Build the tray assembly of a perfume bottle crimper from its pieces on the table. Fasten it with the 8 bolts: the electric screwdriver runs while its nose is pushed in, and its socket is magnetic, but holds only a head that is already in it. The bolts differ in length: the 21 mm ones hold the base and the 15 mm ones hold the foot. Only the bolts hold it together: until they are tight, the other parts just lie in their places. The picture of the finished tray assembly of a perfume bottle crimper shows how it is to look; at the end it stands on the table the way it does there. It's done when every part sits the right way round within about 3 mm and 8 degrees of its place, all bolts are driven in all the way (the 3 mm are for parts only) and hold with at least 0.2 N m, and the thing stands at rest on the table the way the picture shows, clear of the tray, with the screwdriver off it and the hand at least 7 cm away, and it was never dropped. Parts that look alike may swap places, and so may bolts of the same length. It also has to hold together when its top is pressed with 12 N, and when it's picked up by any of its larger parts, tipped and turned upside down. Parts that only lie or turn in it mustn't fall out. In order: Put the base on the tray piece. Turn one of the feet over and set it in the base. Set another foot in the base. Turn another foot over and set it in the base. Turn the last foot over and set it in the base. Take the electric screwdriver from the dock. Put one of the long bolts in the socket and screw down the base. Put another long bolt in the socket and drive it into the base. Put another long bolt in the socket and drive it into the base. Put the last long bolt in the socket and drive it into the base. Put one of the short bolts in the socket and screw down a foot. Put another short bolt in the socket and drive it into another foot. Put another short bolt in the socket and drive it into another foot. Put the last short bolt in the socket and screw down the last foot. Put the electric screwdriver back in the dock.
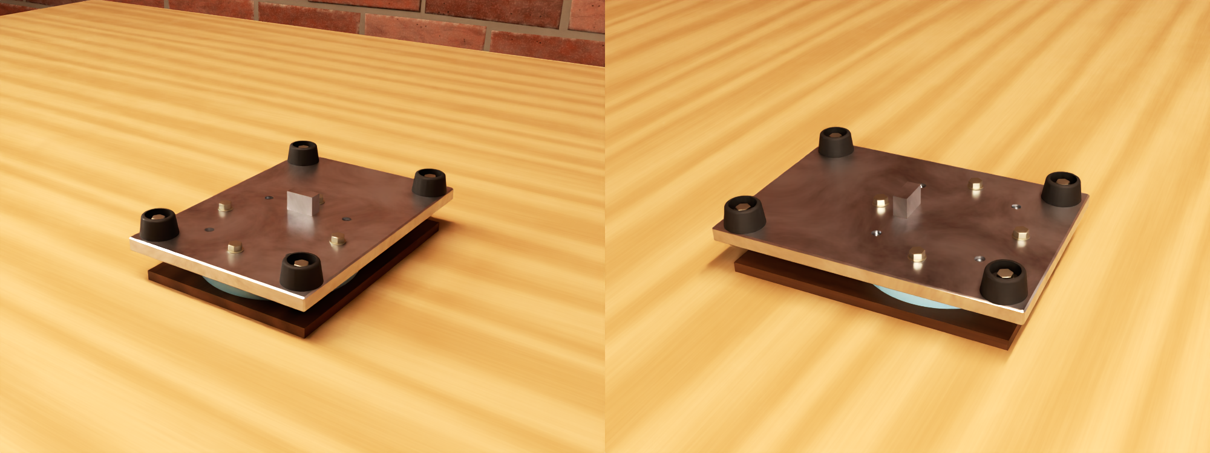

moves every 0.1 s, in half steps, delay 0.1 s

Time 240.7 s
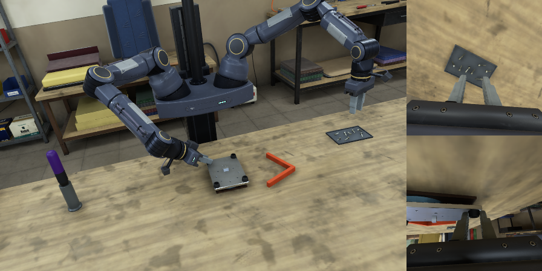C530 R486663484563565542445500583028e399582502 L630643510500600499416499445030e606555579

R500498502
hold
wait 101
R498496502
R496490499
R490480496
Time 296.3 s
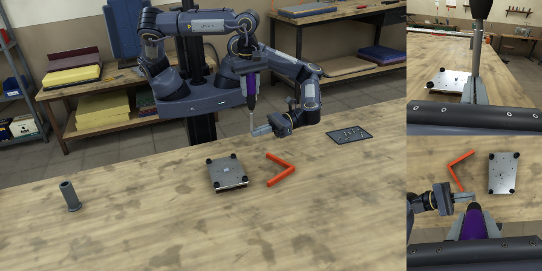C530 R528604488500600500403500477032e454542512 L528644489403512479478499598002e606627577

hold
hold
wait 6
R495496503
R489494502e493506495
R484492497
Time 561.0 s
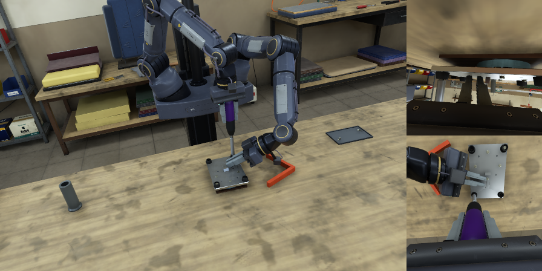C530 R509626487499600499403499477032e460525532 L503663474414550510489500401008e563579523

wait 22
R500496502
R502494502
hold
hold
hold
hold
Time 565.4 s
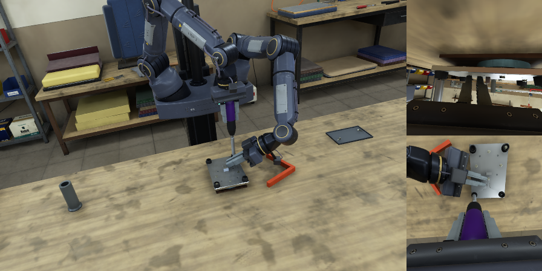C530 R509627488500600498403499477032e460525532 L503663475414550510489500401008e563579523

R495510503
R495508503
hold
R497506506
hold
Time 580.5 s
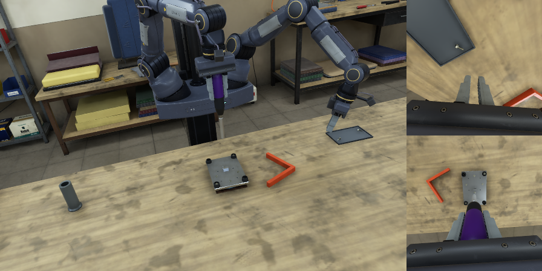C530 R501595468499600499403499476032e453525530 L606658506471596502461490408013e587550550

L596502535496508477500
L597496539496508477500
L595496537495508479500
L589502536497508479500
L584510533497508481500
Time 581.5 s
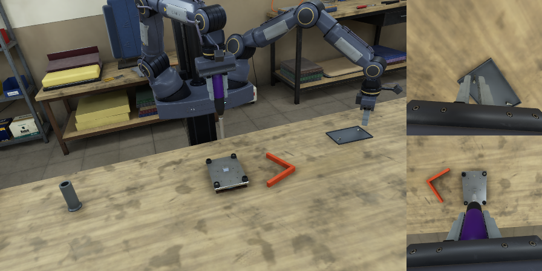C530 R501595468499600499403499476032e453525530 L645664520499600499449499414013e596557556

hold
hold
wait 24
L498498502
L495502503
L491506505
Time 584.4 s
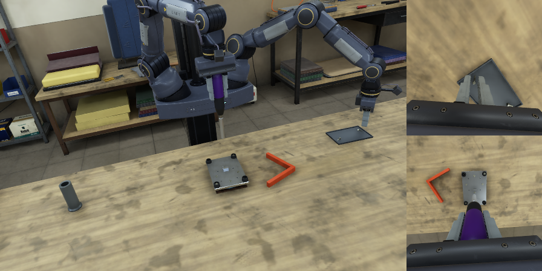C530 R501595468499600499403499476032e453525530 L645665520500600499449499414013e596557556

L487512506500502500500
L485514507
L483516507
L487514506
L493514503
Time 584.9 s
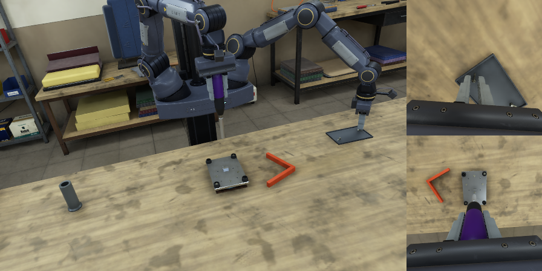C530 R501595468499600499403499476032e453525530 L642669521500600499448499414013e596557556

L496510501
L496504499
hold
L498500502
L498498502500502500494
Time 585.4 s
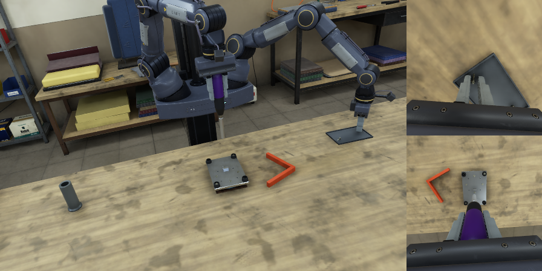C530 R501595468499600499403499476032e453525530 L642671521500600499448499414013e596558555

hold
hold
hold
hold
hold
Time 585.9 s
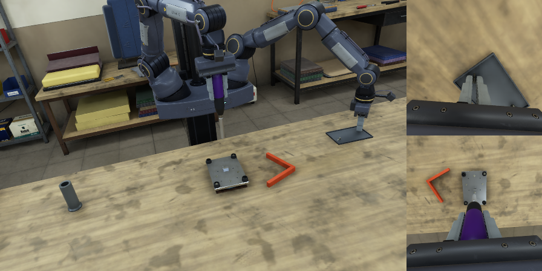C530 R501595468499600499403499476032e453525530 L642671521500600499447499415006e596558555

L498502502
L496502501
L492502501
L488504498
L484504497
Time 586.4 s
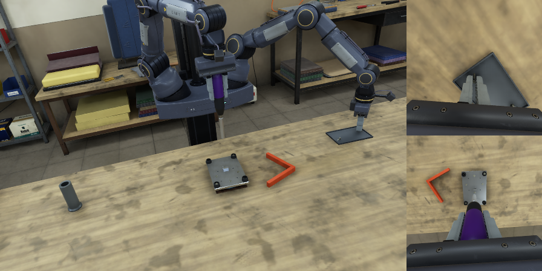C530 R501595468499600499403499476032e453525530 L641671521500600499448499415006e596558555

L484504499
L486504502500500500507
hold
hold
hold
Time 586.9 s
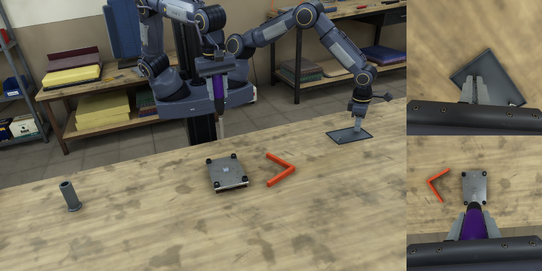C530 R501595468499600499403499476032e453525530 L639671520500600499448500415006e595557555

hold
hold
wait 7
L500498500
L502498498
L505500497
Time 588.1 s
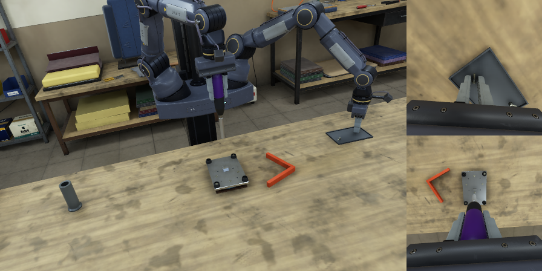C530 R501595468499600499403499476032e453525530 L639672520500600499448499415013e595557555

L507502495
L507504495
L505504497
L500502500
L498498502
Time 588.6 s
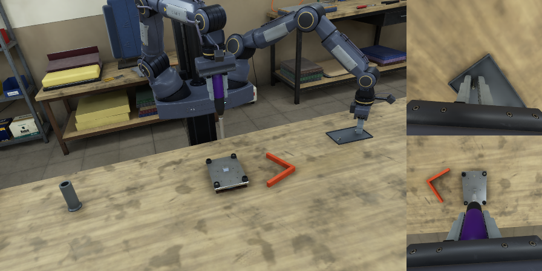C530 R501595468499600499403499476032e453525530 L641673519500600499448499415013e596560554

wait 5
L498498502500500500487
hold
hold
hold
L500498502
hold
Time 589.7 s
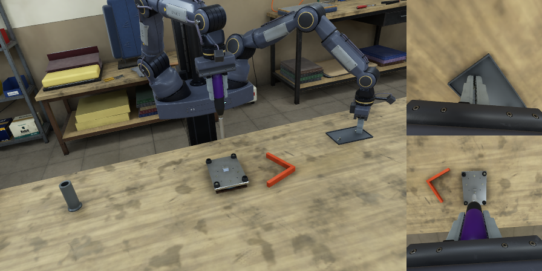C530 R501595468499600499403499476032e453525530 L641673519500600499448499415003e596560554

hold
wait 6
L498494500
L498488500
L490478498500498502500
L476470498501498508500
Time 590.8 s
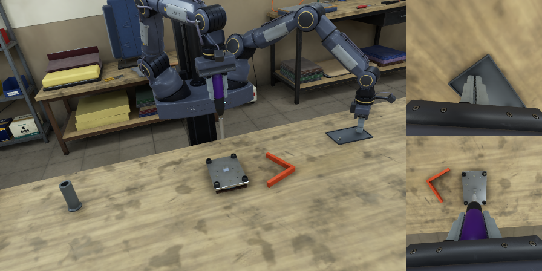C530 R501595468499600499403499476032e453525530 L640671519500600499448499415003e595559554

L455466490502496514500
L432470482504492523500
L413474477505490529500
L397478474506490534500
L392480477506490536500
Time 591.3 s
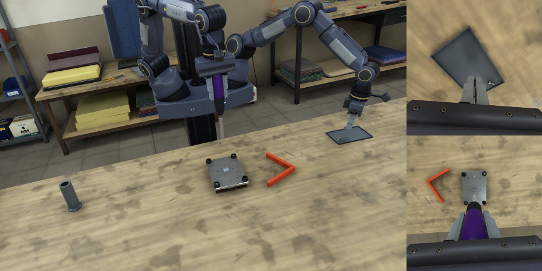C530 R501595468499600499403499476032e453525530 L625664514481598502454493412003e593555554

L388478477508490538500
L390478477508488538500
L391480475510488538500
L393480475510490536500
L391478475510492536500
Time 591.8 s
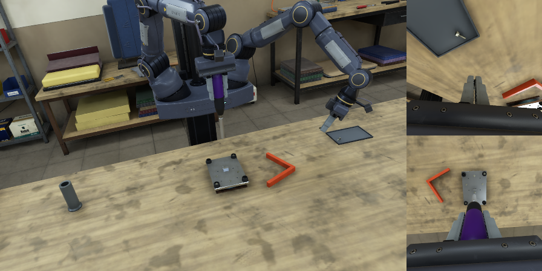C530 R501595468499600499403499476032e453525530 L593658507447585506468486406003e591556550

R499496504 L391478475510490536500
R505496509 L392480477512490537500
R517496517 L393480475512492537500
R534498528 L397480474512494535500
R548498541 L397476472512494535500
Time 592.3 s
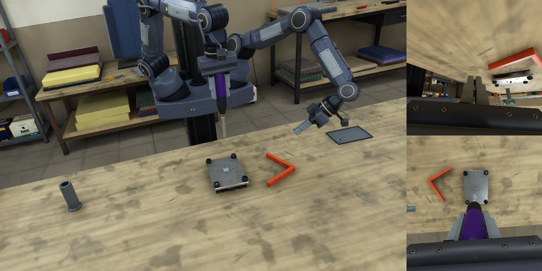C530 R503595470499600499403499476032e454524530 L568653501424565509479488403003e589560546

R559500549 L395472472512492537500
R562498551 L395470474514492537500
R560496551 L399470475514494535500
R557496548 L403470475515496533500
R551498543 L416476480513496531500
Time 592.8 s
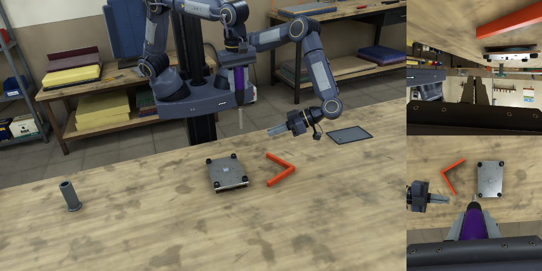C530 R520595482499600499403499476032e461524534 L541646493407535510487495401003e586568540

R541498533 L434482483510498524500
R530496523 L454488486505498517500
R516496513 L473492491502498511500
hold
R497496504
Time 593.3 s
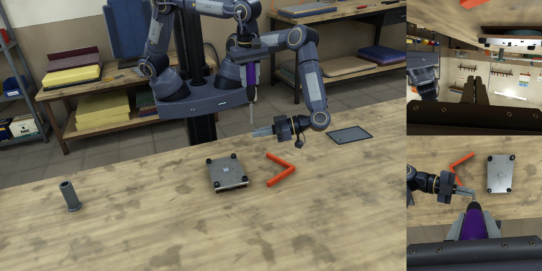C530 R528595489499600499403499476032e467525537 L528642489402518511489500401003e584575536

hold
hold
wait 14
R498500502
R498504502
R498512502
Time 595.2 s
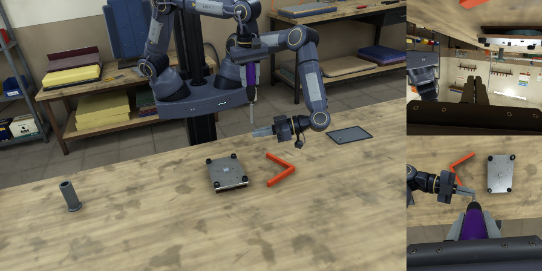C530 R528596489499600499403499476032e467525537 L528642489402518510489500401003e584575536

R499522504
R499526504
R497526504
R494524501
R496518501
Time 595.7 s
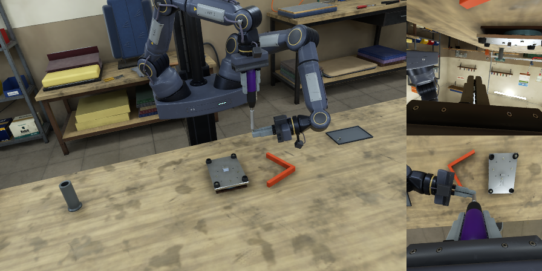C530 R529602489499600499403499476032e468526536 L528642489402518510489500401003e584575536

R498512502
R498514502
R498514502
R496512499
hold
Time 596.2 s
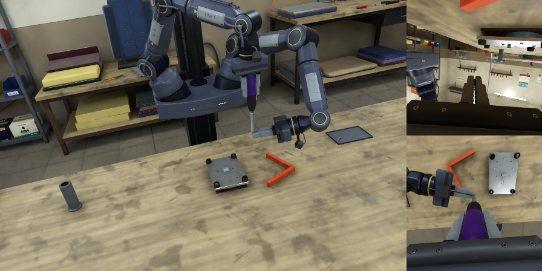C530 R528605489499600499403499476032e468527535 L528643489402519510489500401003e584575536

R496504501
R498502502
R498498502
R498498502
R500498502
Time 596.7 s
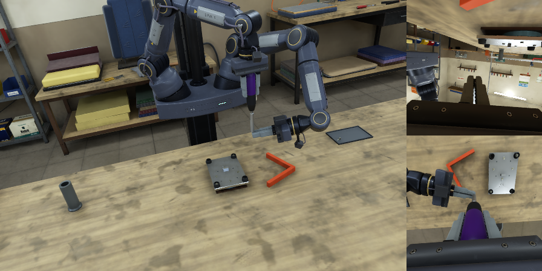C530 R528605489499600499403499476032e468527535 L528643489402519511489500401003e584575536

R499498504
hold
hold
hold
hold
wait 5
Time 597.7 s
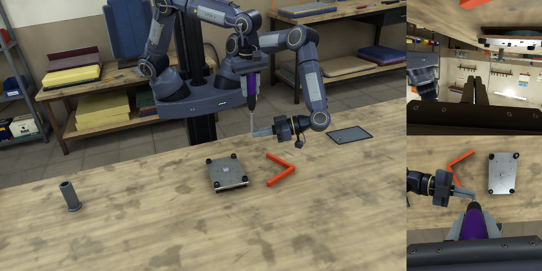C530 R528604489499600499403499476032e468526535 L528643489402519510489500401002e584575536

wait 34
L498496502500500500516
hold
hold
hold
hold
L498500502
hold
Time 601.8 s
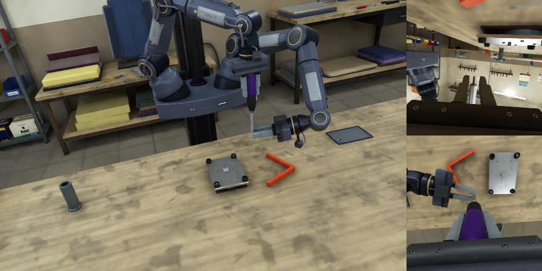C530 R528605489499600499403499476032e468527535 L528642489402519511489500401018e584575536

hold
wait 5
R494494501
R486490502
R479492494 L494500501
R475494481 L490502500501500496500
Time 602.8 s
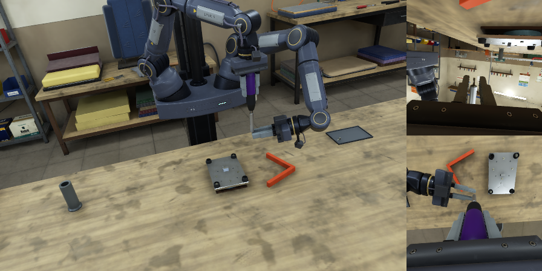C530 R527604489499600499403499476032e466526536 L528643489402519510489500401018e584575536

R472500463 L481510491501496492500
R473508443 L472518477500492486500
R476518425 L460528463499486480500
R480522415 L450536451500482474500
R480524413 L446542448501480472500
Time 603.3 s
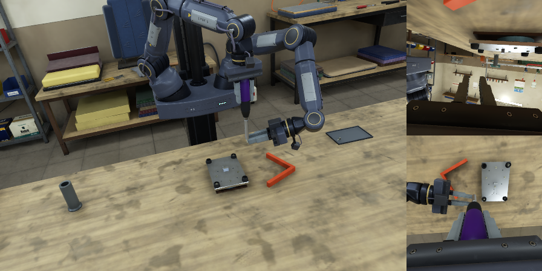C530 R522606477499600499403499476032e466530530 L522647484404528505495501400018e580573533

R480526415 L446542448501478472491
R481528424 L449540455498480475500
R484530438 L454536462499484482500
R487532455 L464534474498490487500
R492532474 L476528486499494494500
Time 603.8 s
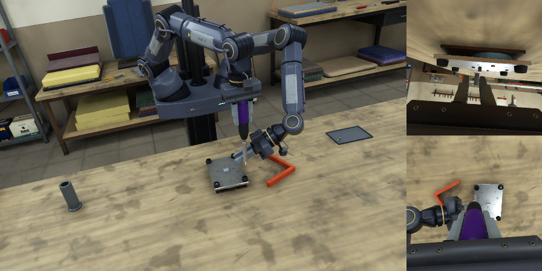C530 R517614455499600499403499476032e469544517 L509658471413548490512501401018e570571528

R496528487 L483524495
R497518495 L490516498
R496508501 L496508501
R497502504 L498508502
hold
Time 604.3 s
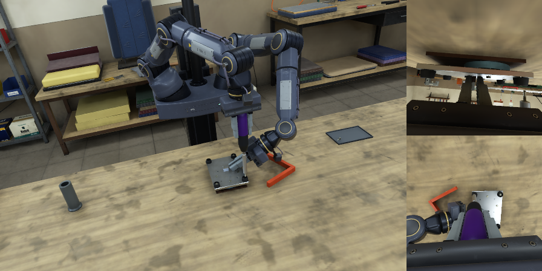C530 R516621451499600499403499476032e470549514 L505663468414550487515500401008e567575526

L500508502
hold
hold
hold
hold
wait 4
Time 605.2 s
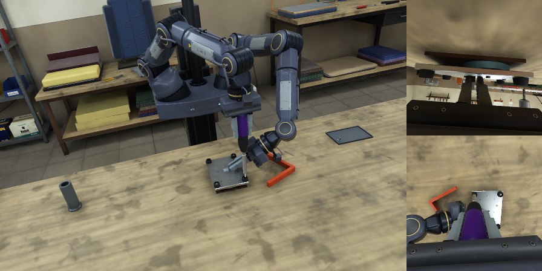C530 R516621451499600499403499476032e470549514 L504663468414550487515500401008e567575525

hold
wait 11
R497498504
R495502507
R494504509
R497504506
